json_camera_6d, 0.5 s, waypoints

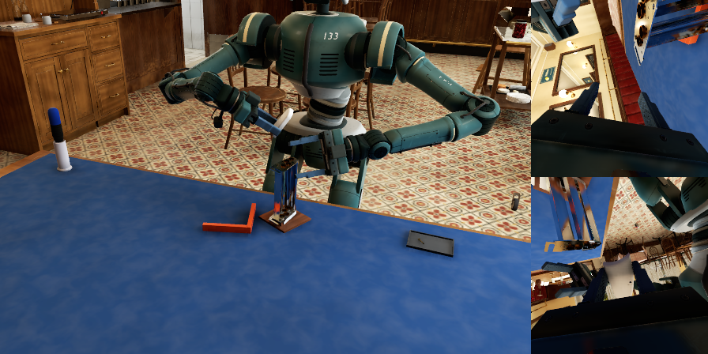R 26 -138 1215, 83 46 33, -4 -53 85, 44. L 77 -43 1097, -97 19 -15, 19 98 2, 70. Base. Camera 670, 1 -90 -44
{"right": {"position": [0.026, -0.138, 1.215], "rotation": [-0.561, 0.715, 0.418, -0.044, -0.530, 0.847], "gripper": 0.044}, "left": {"position": [0.077, -0.043, 1.097], "rotation": [-0.150, 0.005, 0.989, 0.186, 0.982, 0.023], "gripper": 0.070}, "base": [0.000, 0.000, 0.000]}

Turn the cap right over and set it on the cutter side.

{"right": {"position": [0.023, -0.120, 1.193], "rotation": [-0.738, 0.659, -0.146, -0.429, -0.290, 0.856], "gripper": 0.034}, "left": {"position": [0.069, -0.004, 1.087], "rotation": [-0.097, -0.530, 0.842, 0.377, 0.764, 0.524], "gripper": 0.100}, "base": [0.000, 0.000, 0.000]}
